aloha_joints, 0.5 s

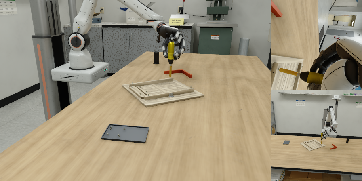R joints -11 17 109 -97 57 33, 681 -101 918, 0 -81 -59, 100 -1 1, 24, tips 21 42 176, 34 89 178, 8 87 178, -15 60 80, -31 59 73. Torso joints 380. Base. Camera 857 -1341 1167, -28 90 -34, 96 29 -1
[-0.189, 0.292, 1.899, -1.689, 1.001, 0.577, 0.18, 0.021, 0.042, 0.176, 0.034, 0.089, 0.178, 0.008, 0.087, 0.178, -0.015, 0.060, 0.080, -0.031, 0.059, 0.073, 0.380, 0.000, 0.000, 0.000]

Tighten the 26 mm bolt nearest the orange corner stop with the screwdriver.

[-0.187, 0.297, 1.904, -1.692, 0.996, 0.588, 0.07, 0.026, 0.077, 0.163, 0.031, 0.073, 0.173, 0.008, 0.069, 0.171, -0.015, 0.061, 0.079, -0.030, 0.059, 0.073, 0.380, 0.000, 0.000, 0.000]
